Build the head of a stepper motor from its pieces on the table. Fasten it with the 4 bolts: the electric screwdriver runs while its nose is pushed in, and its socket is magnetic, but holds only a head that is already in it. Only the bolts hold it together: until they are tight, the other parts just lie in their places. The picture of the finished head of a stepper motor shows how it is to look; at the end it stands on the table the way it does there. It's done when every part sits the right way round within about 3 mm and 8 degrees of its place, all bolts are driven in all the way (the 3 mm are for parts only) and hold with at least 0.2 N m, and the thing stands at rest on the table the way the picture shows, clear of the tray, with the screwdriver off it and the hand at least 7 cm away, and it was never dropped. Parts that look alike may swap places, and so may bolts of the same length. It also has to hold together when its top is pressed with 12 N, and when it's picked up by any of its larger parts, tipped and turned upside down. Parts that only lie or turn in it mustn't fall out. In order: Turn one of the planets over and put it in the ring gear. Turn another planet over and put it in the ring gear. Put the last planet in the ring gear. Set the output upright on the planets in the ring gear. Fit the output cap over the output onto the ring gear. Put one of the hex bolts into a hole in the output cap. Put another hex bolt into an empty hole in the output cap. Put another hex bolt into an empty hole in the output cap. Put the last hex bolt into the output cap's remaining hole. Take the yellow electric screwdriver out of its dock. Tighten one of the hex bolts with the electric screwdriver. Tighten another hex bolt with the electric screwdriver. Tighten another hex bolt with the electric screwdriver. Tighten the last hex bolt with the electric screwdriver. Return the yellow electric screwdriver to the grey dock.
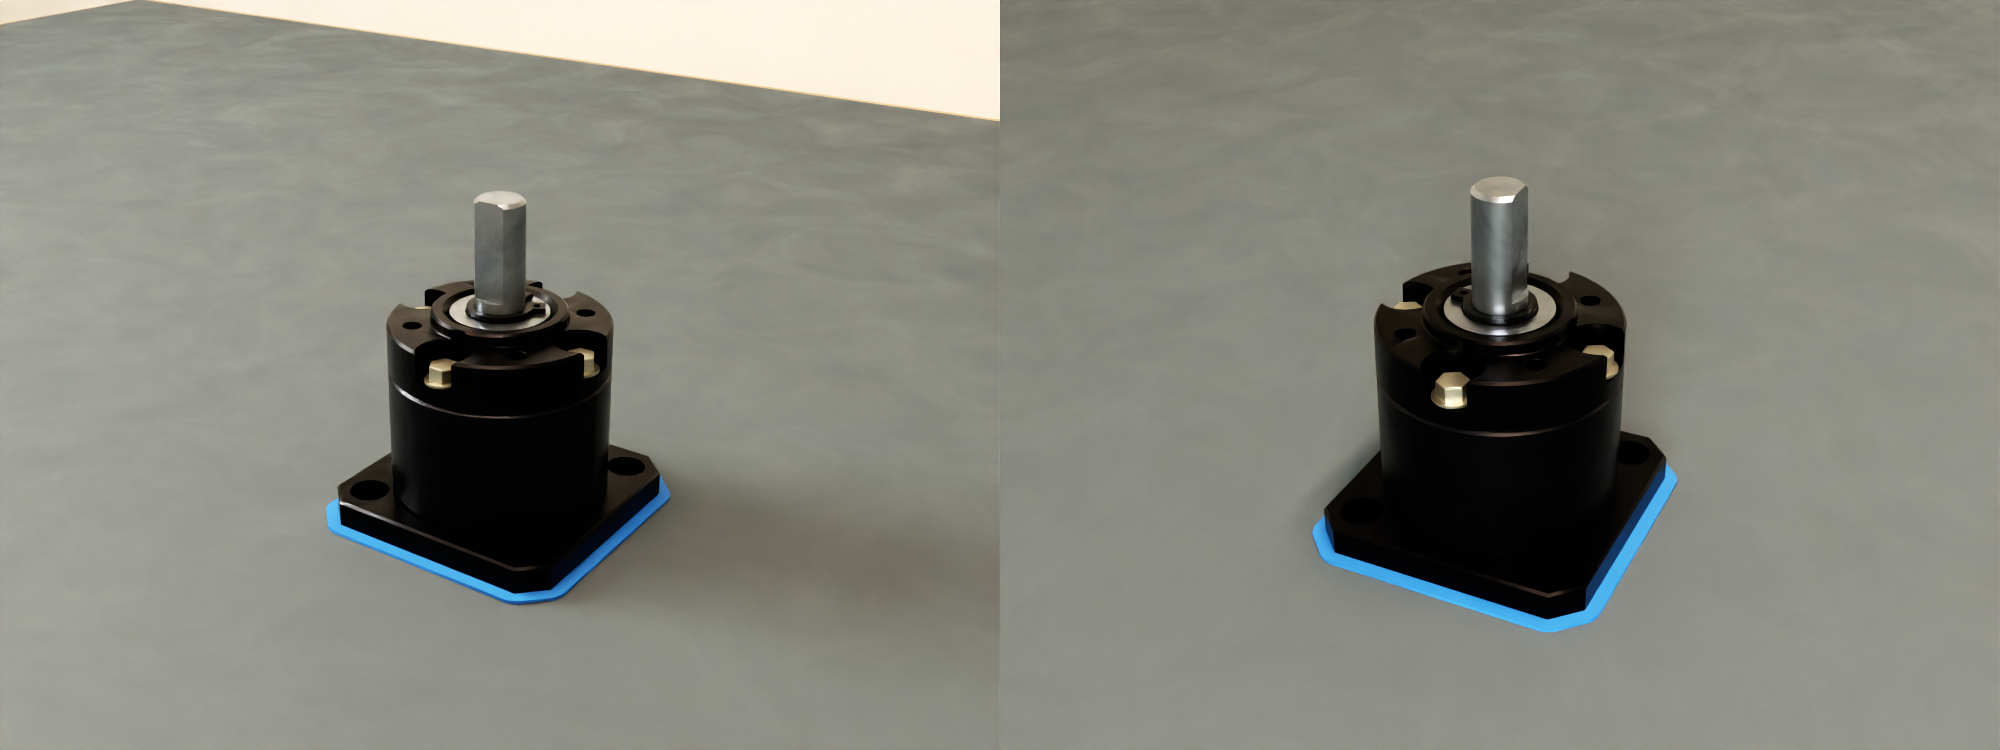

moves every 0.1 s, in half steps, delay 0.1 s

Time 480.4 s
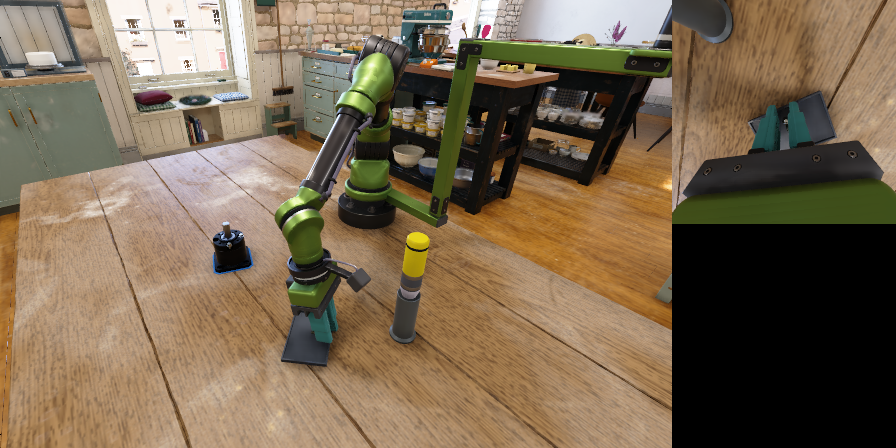C531 R497617356518598492464499407017e519513412

hold
hold
hold
R500500500500500500483
hold
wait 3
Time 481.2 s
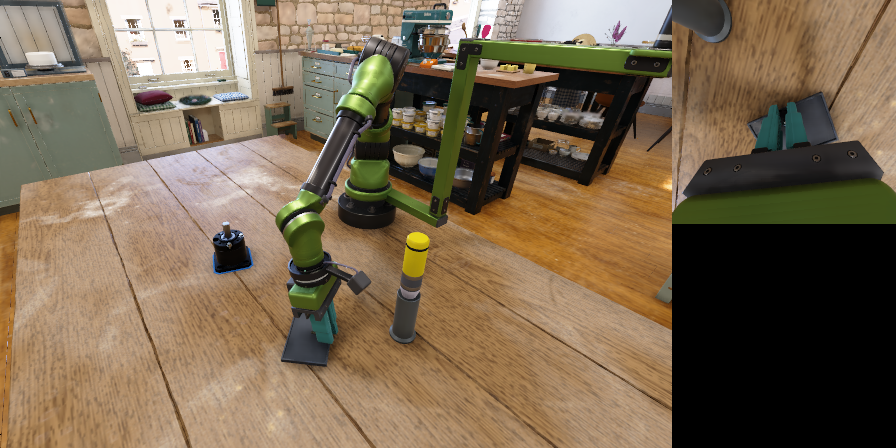C531 R497618356518598492464500407012e519514411

hold
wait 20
R500498500
R498492501
R498484504499500498500
R495474511496504495500
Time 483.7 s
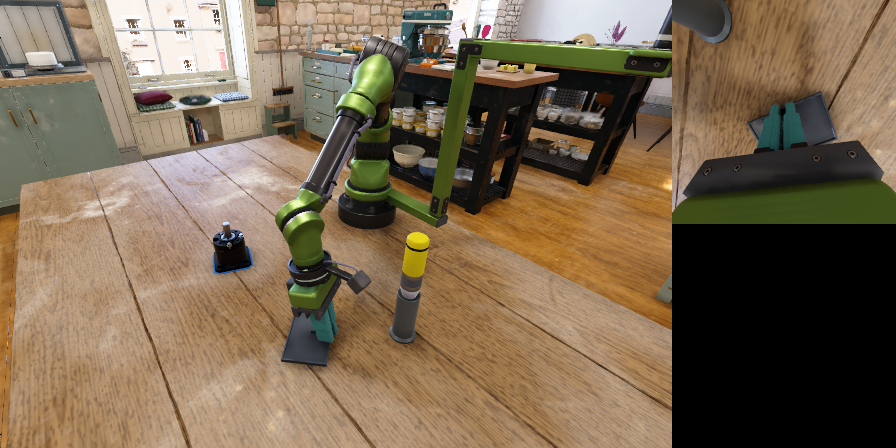C531 R497618356518598492464499407008e519514412

R492468523496510491500
R482470540493518480500
R474474556487524472500
R466476569482530468500
R461478575478532466500
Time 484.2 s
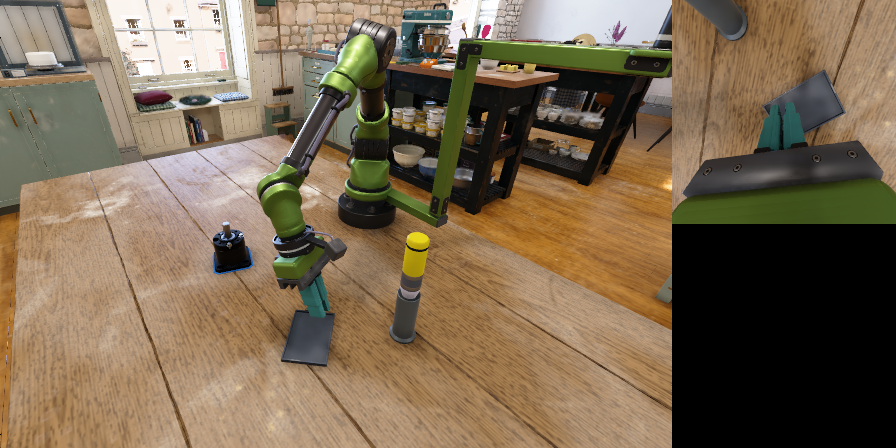C531 R493610364530594482452499412008e513506421

R458480575475534466500
R457482573474534467500
R452482574472534468500
R451480575470534472500
R451478575467534475500
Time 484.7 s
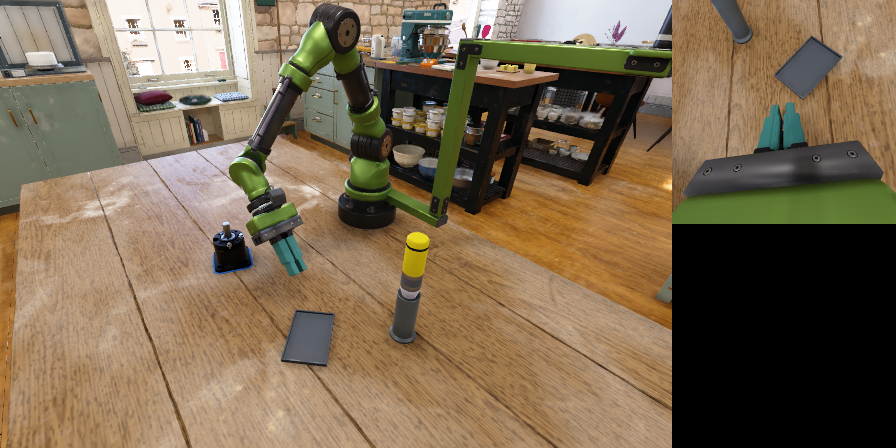C531 R480605385545573449426499433008e497501436

R449478576465532476500
R447480577465532479500
R446480579464534481500
R446478579461534484500
R446478579461534487500
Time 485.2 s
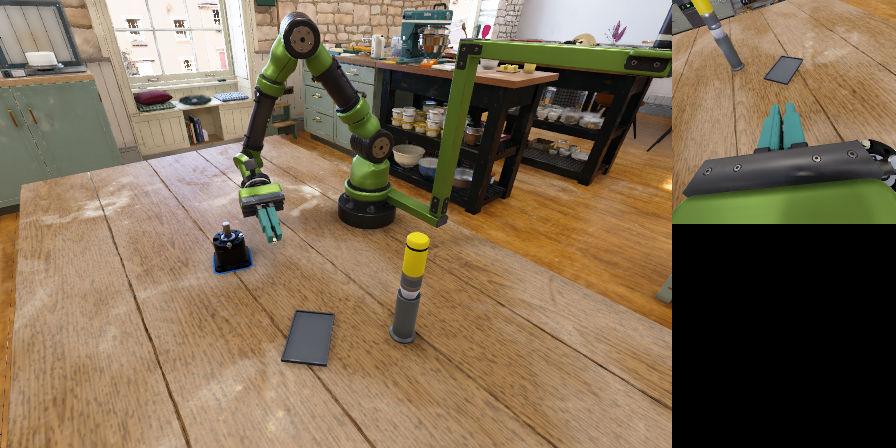C531 R466599407535541416408499461008e479505450

R448480575463532490500
R452482567464530491500
R462488550471524494500
R473496532479516498500
R485502513490508500500
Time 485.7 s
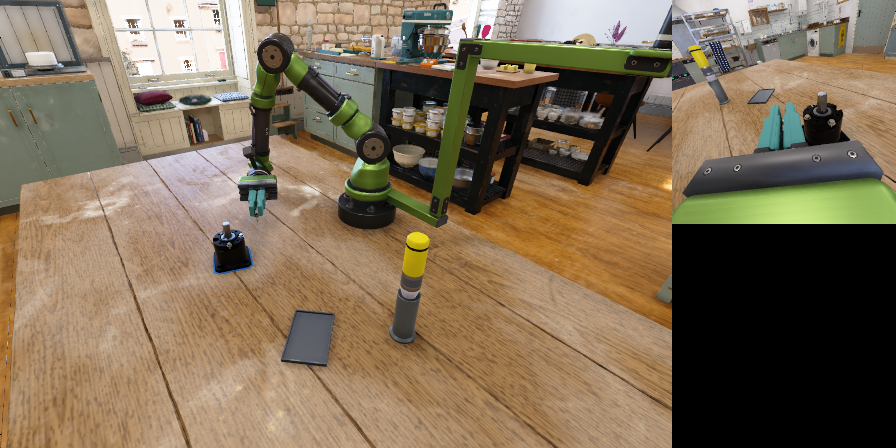C531 R453594426511507401401500489008e465515470

R493504500496504501500
R498504497
hold
hold
hold
R499500498
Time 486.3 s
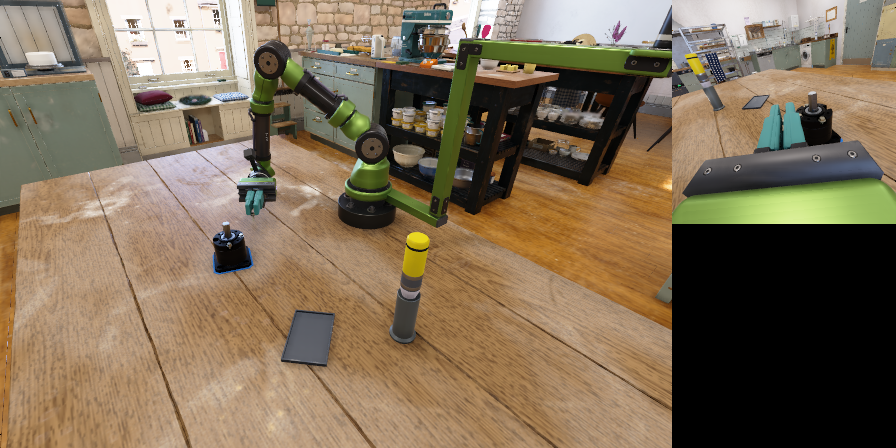C531 R451594427507501400400499493008e462518473

hold
hold
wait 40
R494500499
R488502497
R477502492
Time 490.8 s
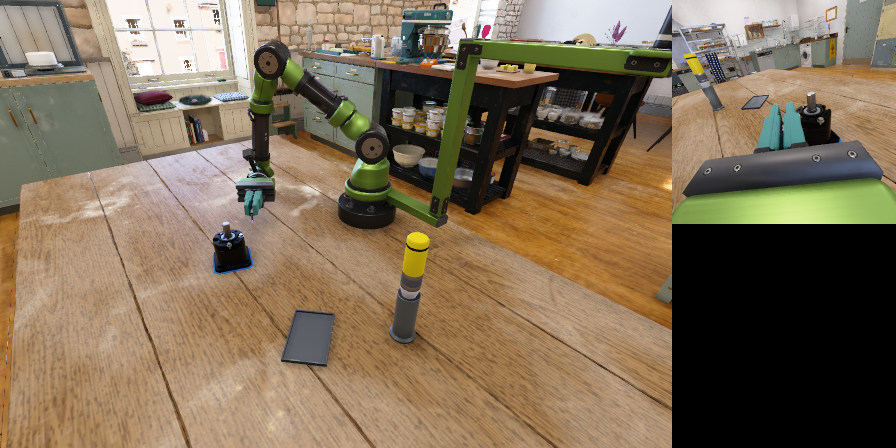C531 R450594427507501400400499493008e462518473

R466500487
R458500483e491510477
R454500481
R455500478499502498500
R460500475
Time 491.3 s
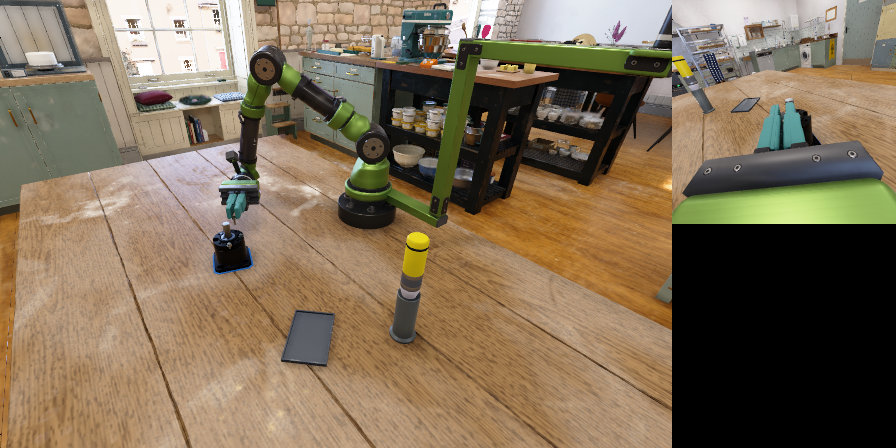C531 R439594423507501400400499493008e460521469

R470500472
R479500468
R487502465
R493506466
R497508472
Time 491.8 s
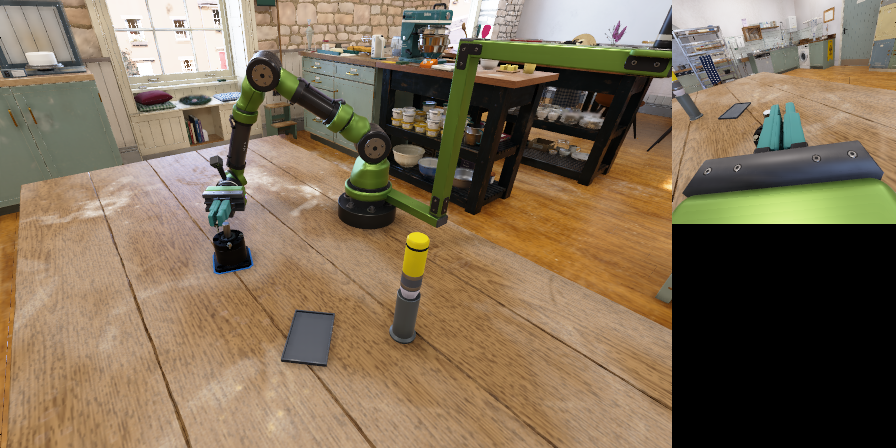C531 R433595414506501400400500494008e459523463

R499508481
R498508487
R500508493
R500506497
hold
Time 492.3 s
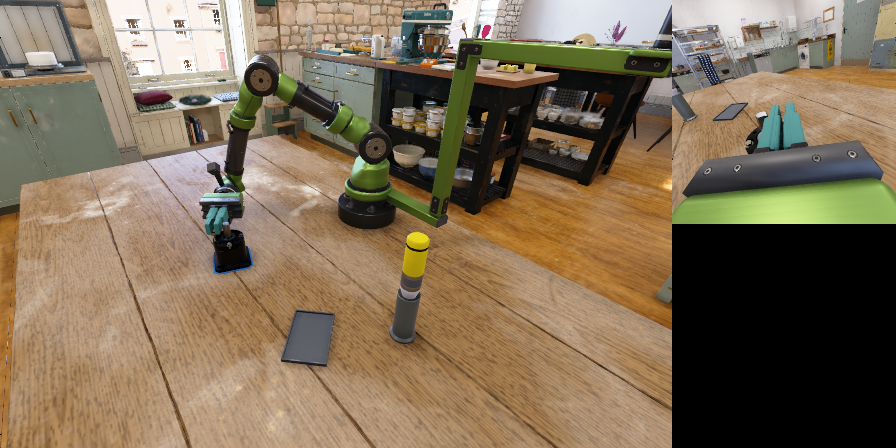C531 R432597410506501400400500494008e458525459

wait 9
R500502500
R500504500
R500506500
R500506500
R500506500
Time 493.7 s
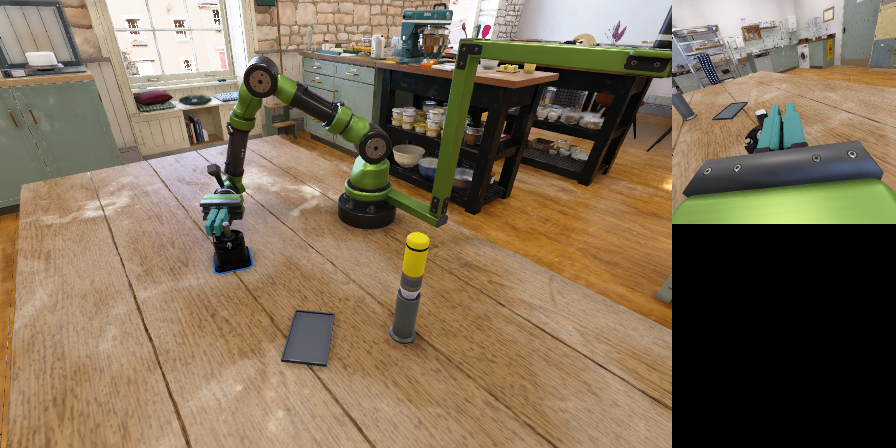C531 R432598410506501400400500494008e458526459

R500506500
R500506503
hold
hold
hold
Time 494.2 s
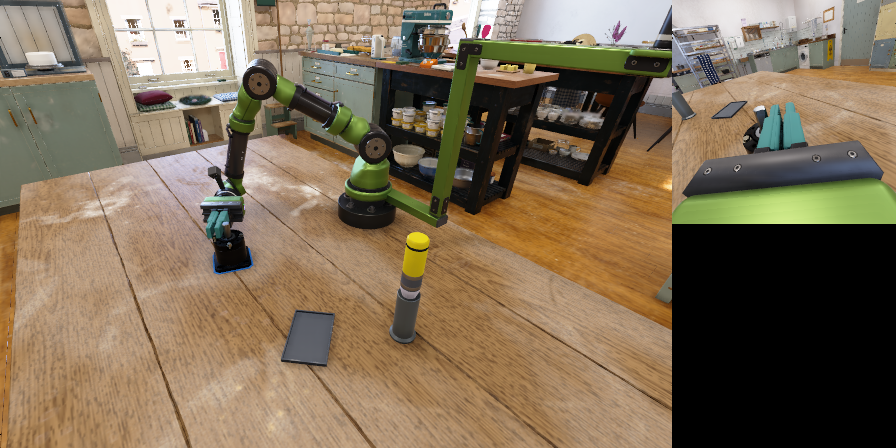C531 R432599410506500400400500494008e457527459

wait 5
R500500503503500500515
R500500503503500500508
hold
hold
hold
R500500500
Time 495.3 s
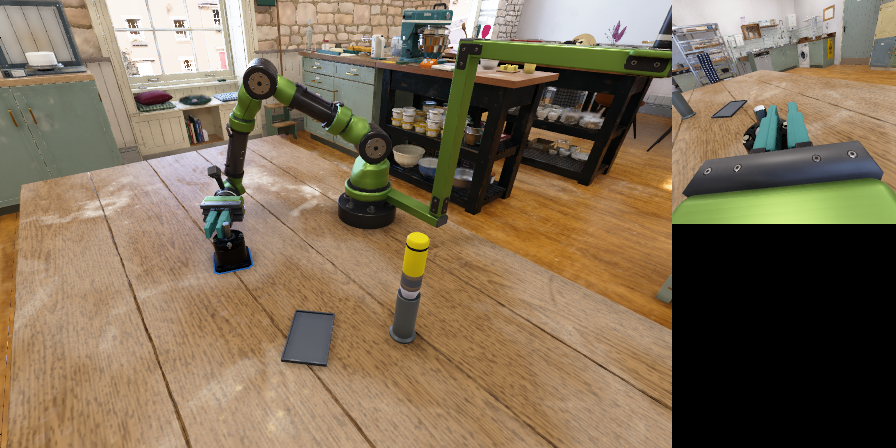C531 R432599410506501400400500494016e457527459

hold
hold
hold
hold
hold
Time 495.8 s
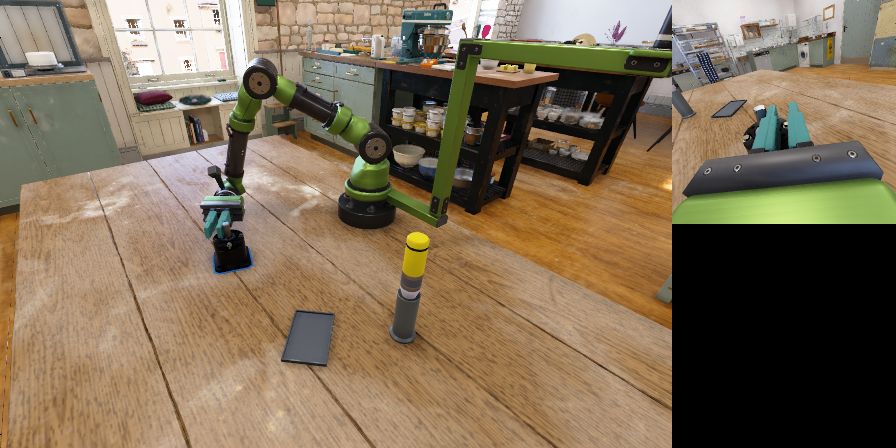C531 R432599410506501400400500494016e457527459

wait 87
R500498500
R500494503
R500490507
R498488518
R497488527500498500500
R502488530503492500500
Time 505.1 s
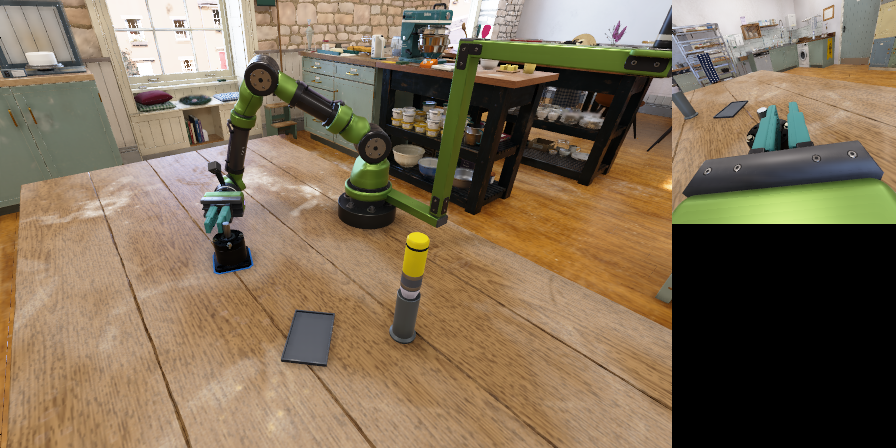C531 R432597413506502400400500494016e458525460

R510486525507486500540
R525484507514472502540
R538484485519460506540
R547482466523448508540
R553482457525442511540
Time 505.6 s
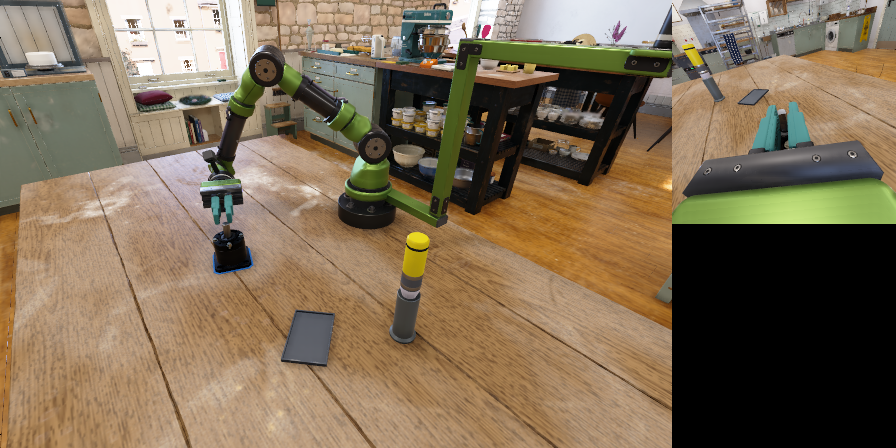C531 R439593414531514406405499468023e461520461

R556484455526440516528
R559484455525440517500
R559482455522440521500e536480444
R559482452519440523500
R559482452518438524500
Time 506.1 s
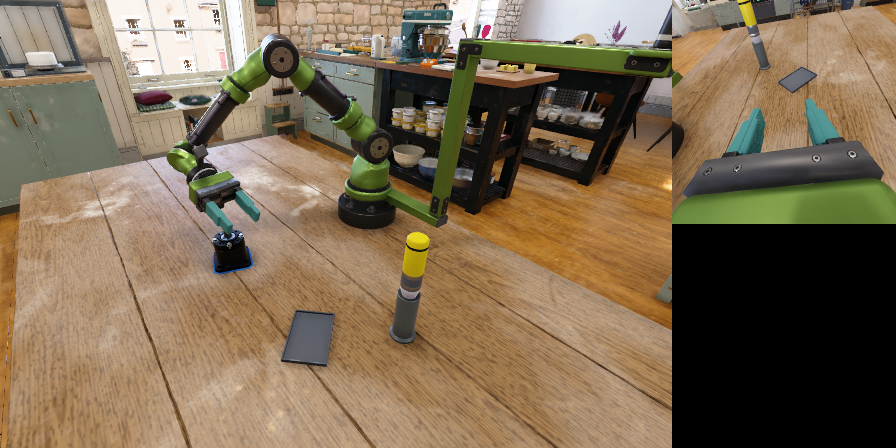C531 R454588401571542444438499421058e470514448

R559482452514438527500
R562478453511440529500
R565478453507440530500
R567478456502440530500
R568480461499440530500
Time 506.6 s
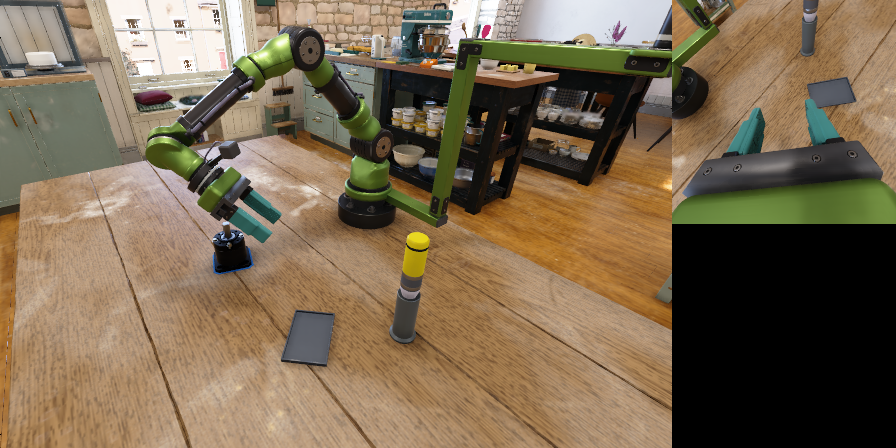C531 R472582388574567495493500400058e482510435

R571480466497440530500
R573480472493440527500
R574476476488440528500
R575476481486440528500
R577476487483440525500
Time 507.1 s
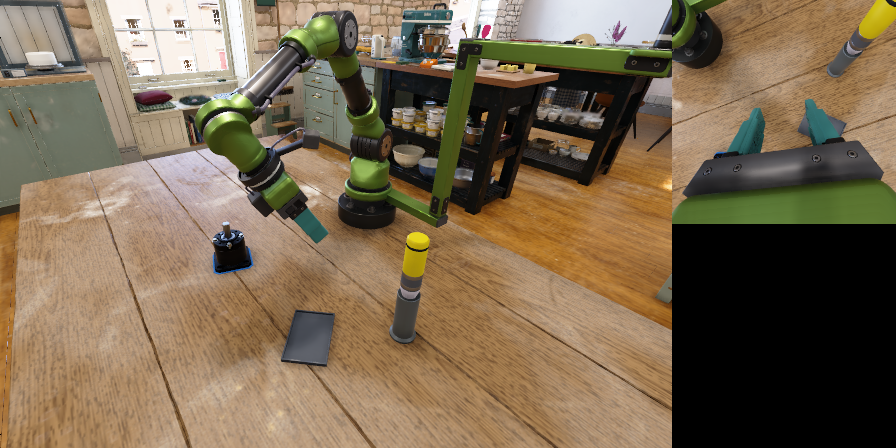C531 R492576380545585525550499413058e498503431

R576476489481440521500
R573476492478440521500
R571474493476440518500
R570474491473438514500
R567476486473440510500
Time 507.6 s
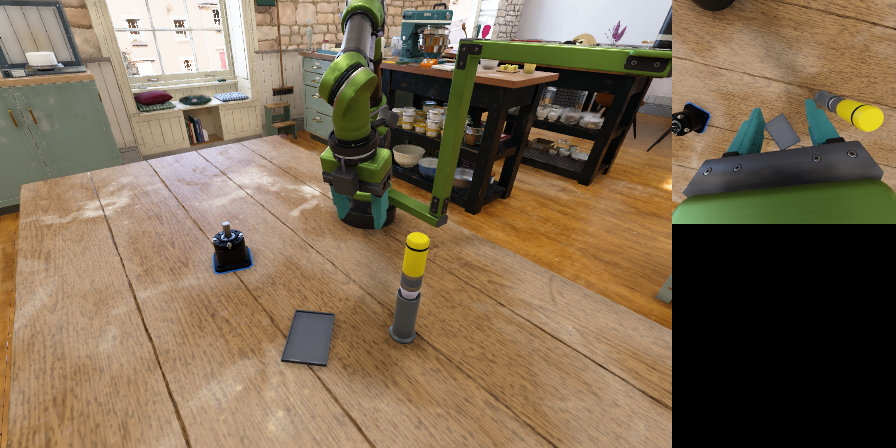C531 R513569377512597522590500456058e513495438

R563478481473444507500
R558480475474450504500
R549484465480460502500
R536488457486472501500
R522492449492484499500
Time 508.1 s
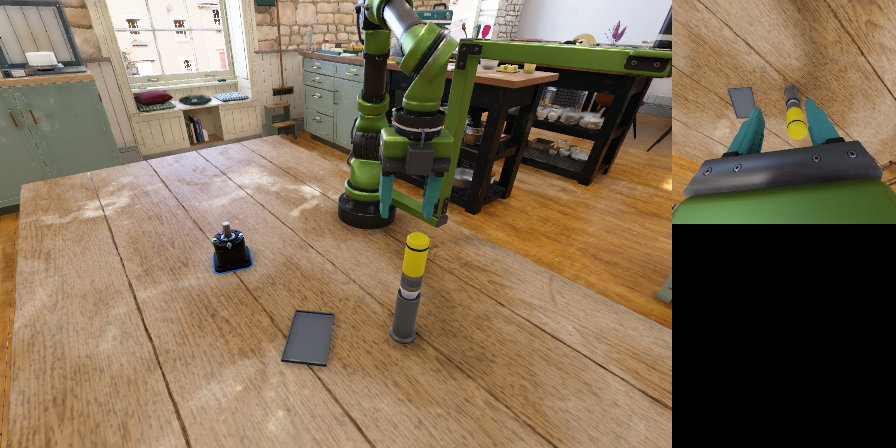C531 R529564370500600502600500502058e520492446

R511496447
R505500459
R500502473
R498500484
hold
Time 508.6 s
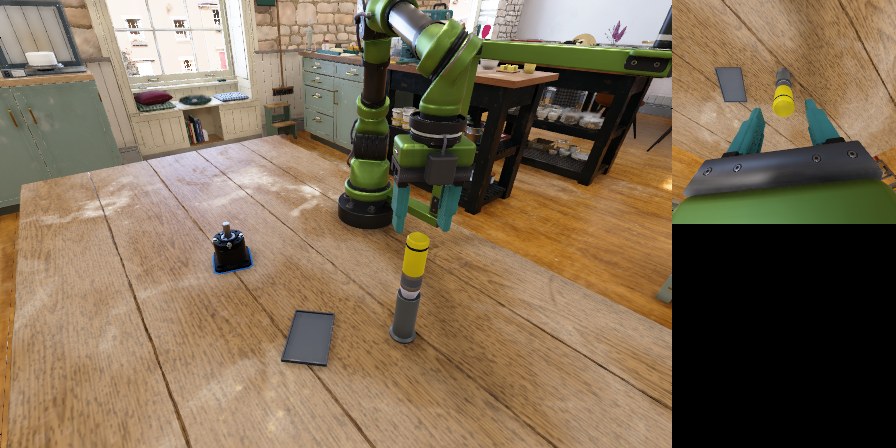C531 R531563359500600499600500506058e519496436

R499500498
hold
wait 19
R500502500
R500504500
R500508500
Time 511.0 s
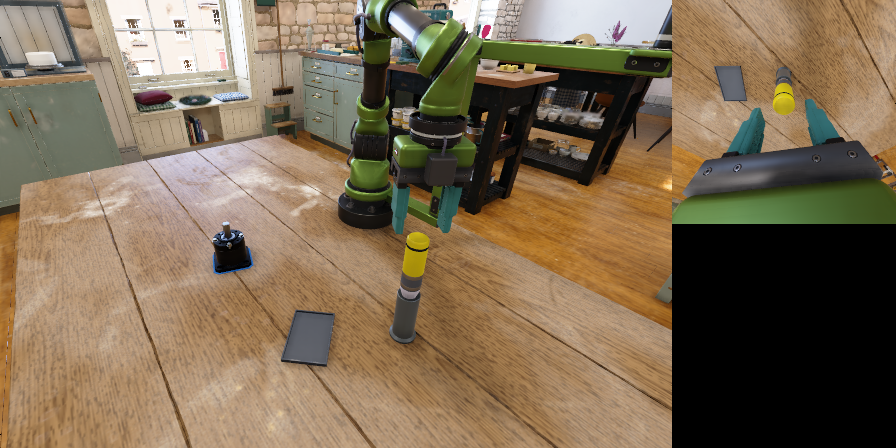C531 R531563359500600499600500506058e519496435

R500514500
R500526500
R500536500500498500500
R500544500
R500546500
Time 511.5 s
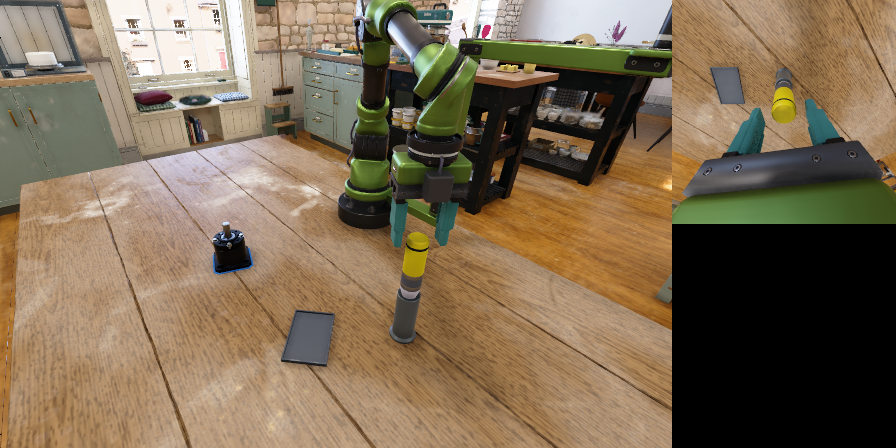C531 R531570359500600499600500507058e519497434

R500546500
R500546500
R500542500
R498538501
R498528501
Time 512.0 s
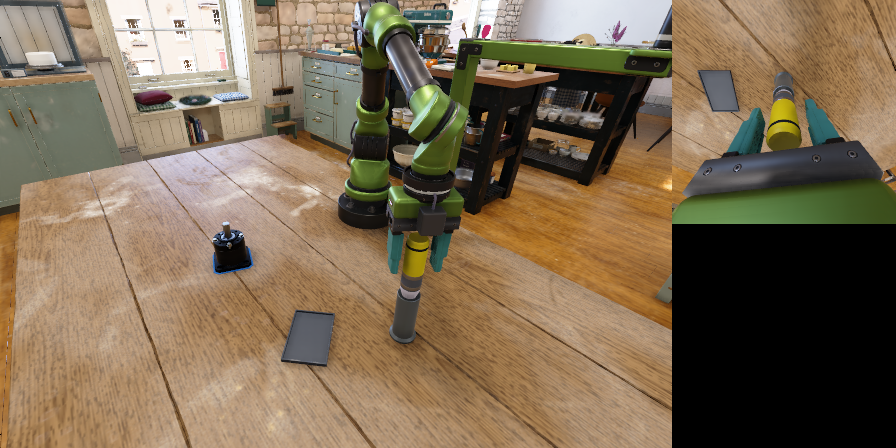C531 R531583359500600499600500507058e518498431

R500518500
hold
R500502500
hold
R500500500
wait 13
R500500500500500500460
R500500500500500500460
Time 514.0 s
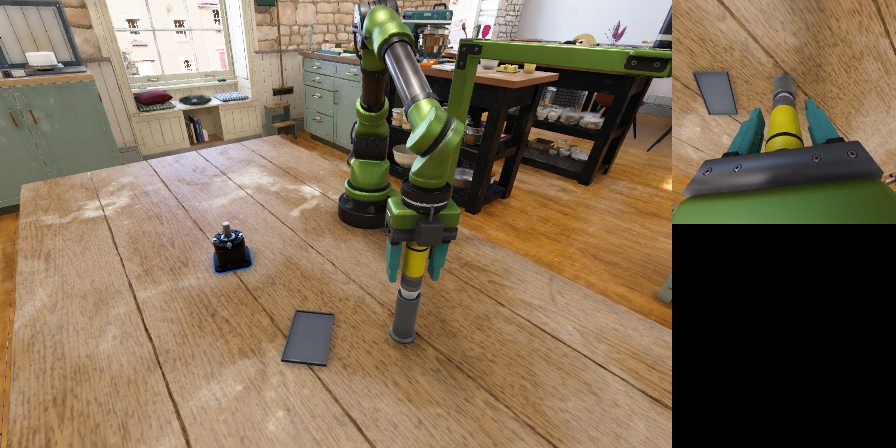C531 R531586359500600499600500507058e518499430

R500500500500500500460
R500500500500500500460
R500500500500500500465
hold
hold
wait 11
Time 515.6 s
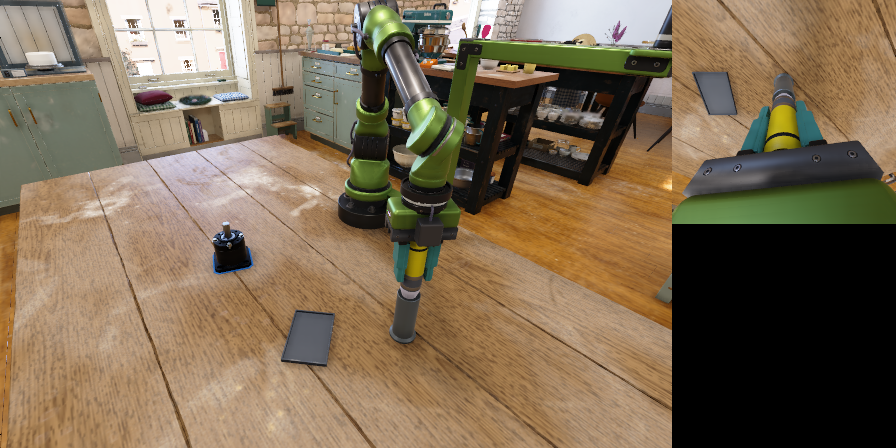C531 R531586359501600499600499507035e518499430

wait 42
R500498500
R500492500
R500482500
R502466499
R502452499
R502444499
R502442499
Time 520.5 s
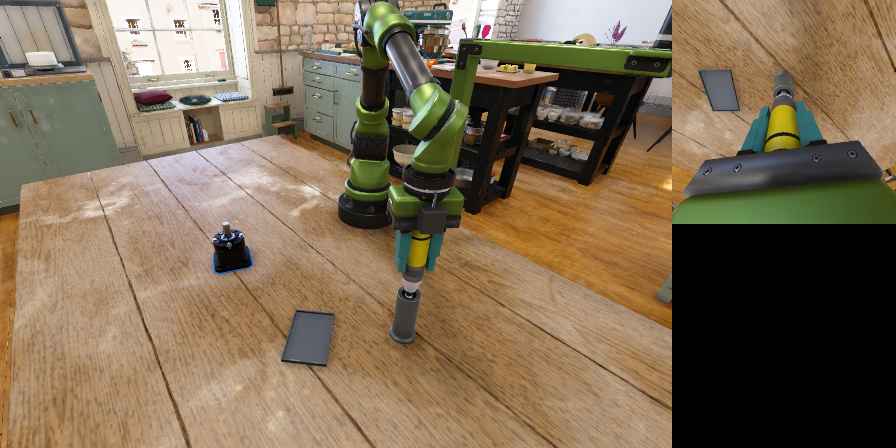C531 R531579359500600499600500507035e518498432

R502442499
R502444499
R502448499
R502452499
R498464501
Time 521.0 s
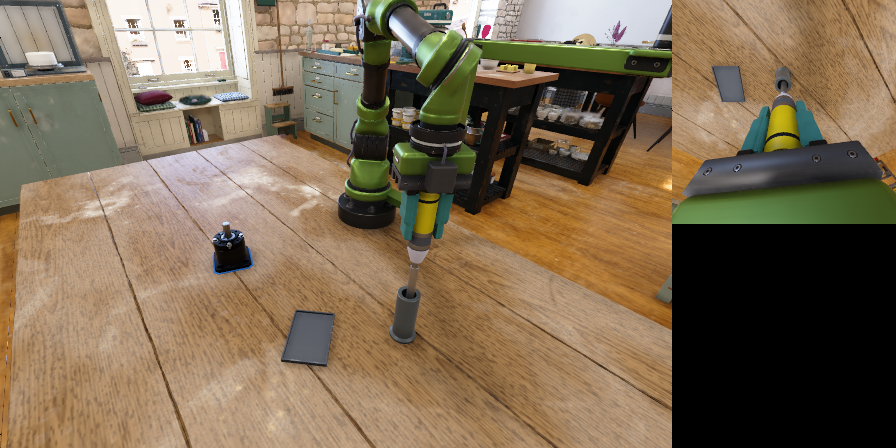C531 R531564359500600499600500507035e519496435

R495476504
R481486511
R465494523
R447498536
R434498545
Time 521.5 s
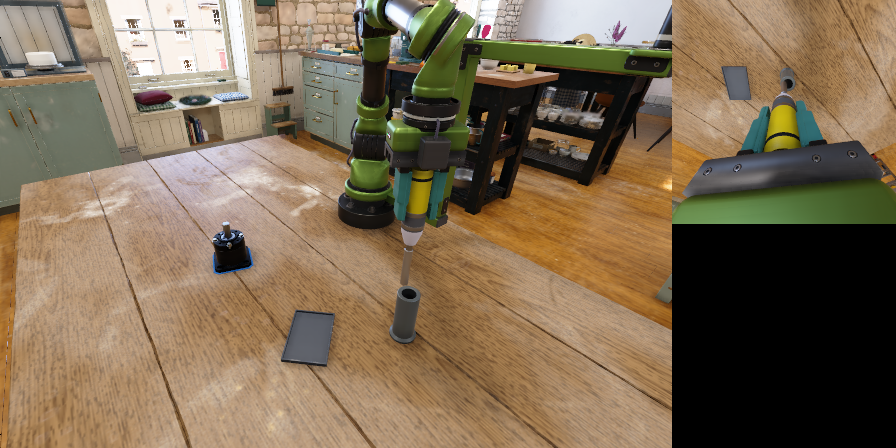C531 R527558361500600499600500507035e518495439

R423496553
R417498560
R417498560
R418498557
R416498558
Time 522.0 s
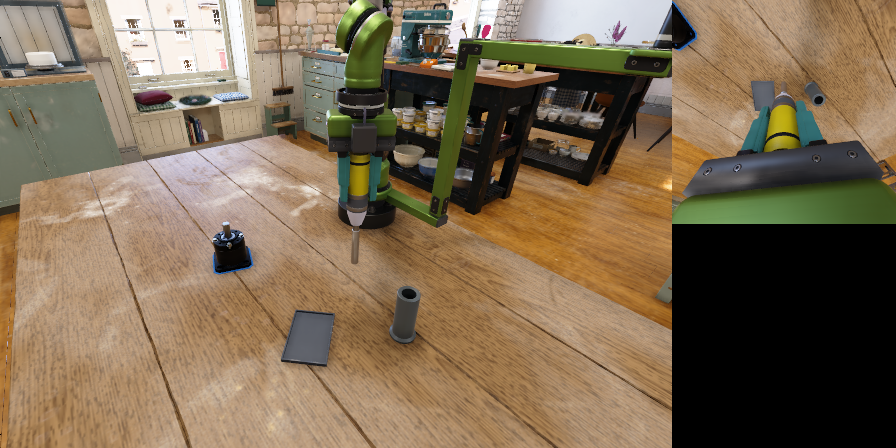C531 R506558376501600499600500507035e518490453

R417498560
R419496559
R421496557
R419498559
R416498558
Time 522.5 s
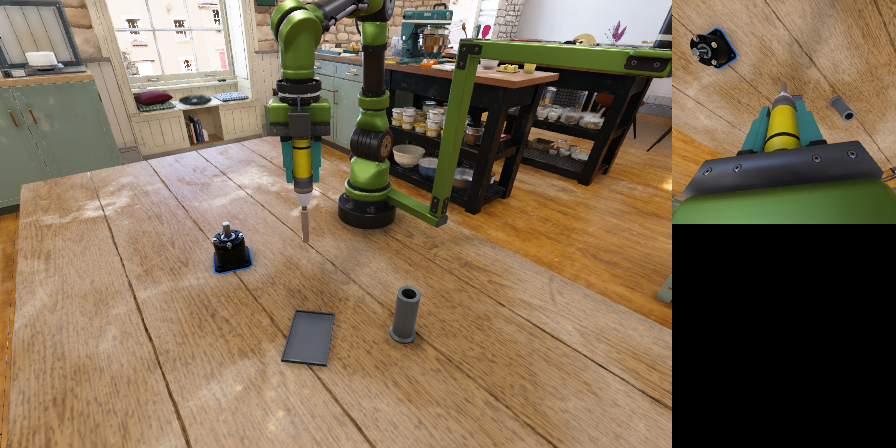C531 R483558392500600499600500507035e519489461

R415498559
R416498561
R417498560
R418498557
R425500554
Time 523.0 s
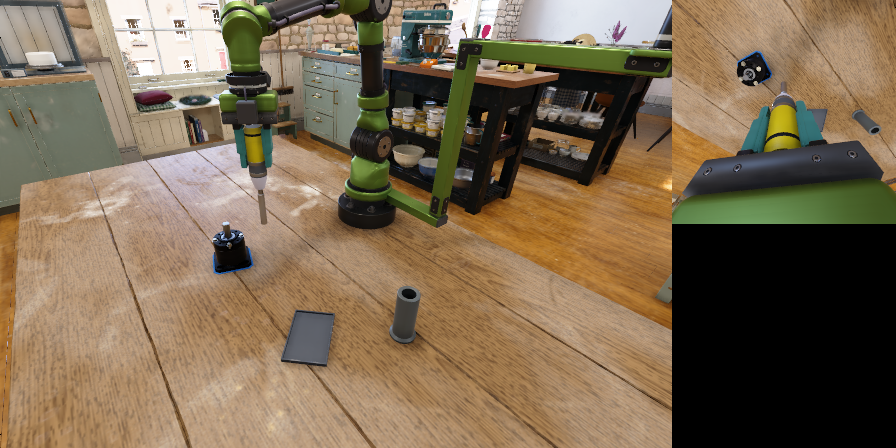C531 R459558409500600499600500507035e516489462

R434504548
R448512538
R464518526
R481518514
R493514507
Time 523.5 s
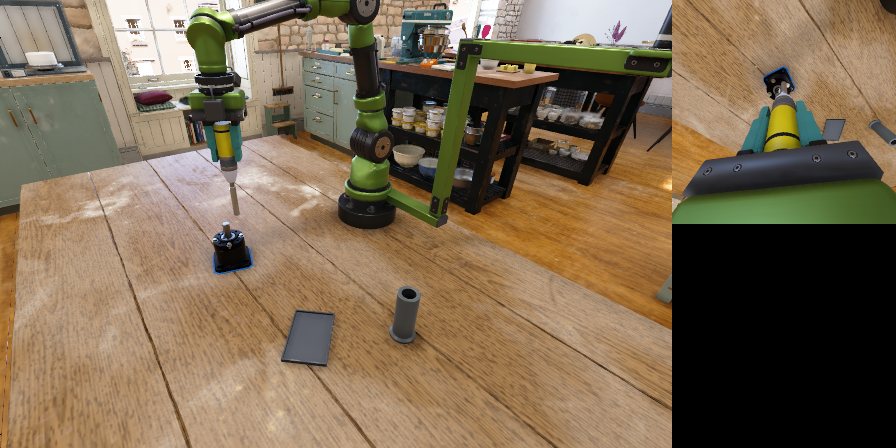C531 R443561421500600499600500507035e509490459

R500508503
hold
hold
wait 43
R499500498
R496500498
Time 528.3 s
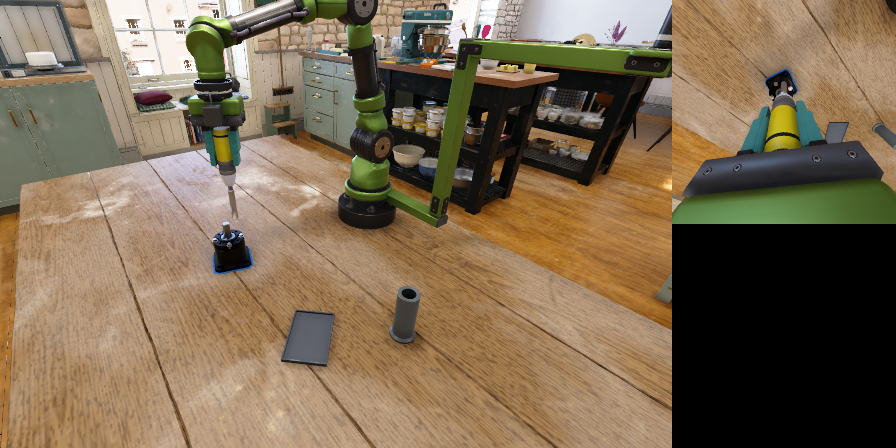C531 R442563422500600499600500507035e509490459

R493502497
R492504499
R490504497
R490504497
R493504497
